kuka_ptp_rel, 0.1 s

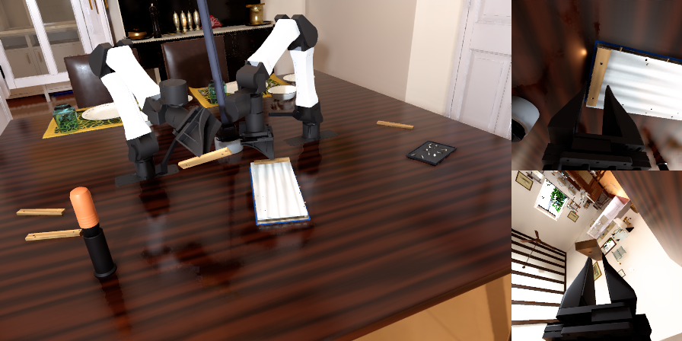R joints 27 -20 150 -36 101 -51, 436 -185 197, 96 26 -7, -22 58 -78, 18. L joints 63 8 113 59 90 -44, 208 77 47, 0 1 -100, 95 -30 0, 32. Camera 1188 -324 542, -84 29 -46, 36 93 -7

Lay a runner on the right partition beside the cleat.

R: PTP_REL {A1 1.84, A2 0.73, A3 -0.58, A4 2.21, A5 1.77, A6 4.27}
R: GRIP(7.7)
L: PTP_REL {A1 -2.23, A2 -0.26, A3 -1.07, A4 1.19, A5 0.00, A6 0.07}
